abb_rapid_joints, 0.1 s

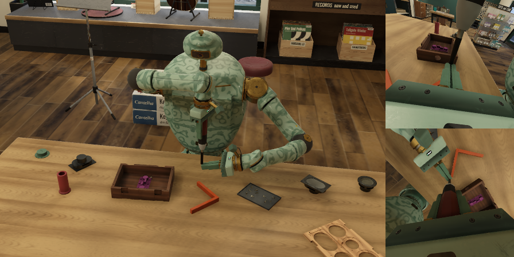R joints 134 2 -91 76 -105 118 -33, 509 48 246, 1 0 -100, 94 -35 1, 31. L joints 59 47 -50 108 -72 57 -80, 511 62 95, 0 -97 -23, -100 0 0, 2. Torso joints 157. Base. Camera 1918 236 1089, -86 -14 -50, -16 99 1
T_ROB_R: MoveAbsJ [134.5,1.7,-90.8,76.3,-104.7,118.2,-33.4], vmax, fine, tool0;
T_ROB_R: g_MoveTo 31.5;
T_ROB_L: MoveAbsJ [59.5,47.1,-50.0,107.6,-71.7,56.8,-80.1], vmax, fine, tool0;
T_ROB_L: g_MoveTo 1.7;
Set_torso [156.8];
Set_base [0.0,0.0,0.0];

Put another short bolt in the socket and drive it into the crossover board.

T_ROB_R: MoveAbsJ [133.6,2.0,-89.2,76.7,-106.5,119.3,-7.3], vmax, fine, tool0;
T_ROB_R: g_MoveTo 25.4;
T_ROB_L: MoveAbsJ [59.5,47.1,-50.2,107.7,-71.8,56.7,-79.8], vmax, fine, tool0;
T_ROB_L: g_MoveTo 2.7;
Set_base [0.0,0.2,0.0];
